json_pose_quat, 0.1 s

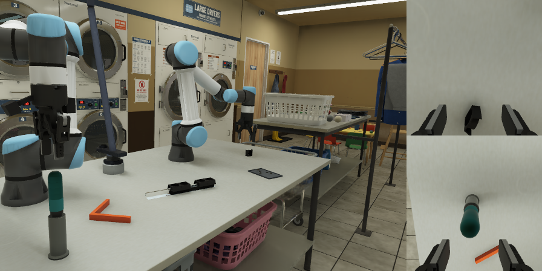R 491 -520 1032, 0 0 -100, -100 1 0, 56. L 309 704 892, -4 0 -100, -99 -12 4, 62. Camera 1199 -854 1196, -60 78 -17, 79 62 4
{"right": {"position": [0.491, -0.520, 1.032], "rotation": [0.000, 0.704, -0.710, 0.001], "gripper": 0.056}, "left": {"position": [0.309, 0.704, 0.892], "rotation": [0.012, 0.747, -0.664, -0.017], "gripper": 0.062}}

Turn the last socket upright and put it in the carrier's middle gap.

{"right": {"rotation": [0.001, 0.704, -0.710, 0.001]}, "left": {"position": [0.301, 0.745, 0.895], "rotation": [0.002, 0.756, -0.655, -0.005]}}
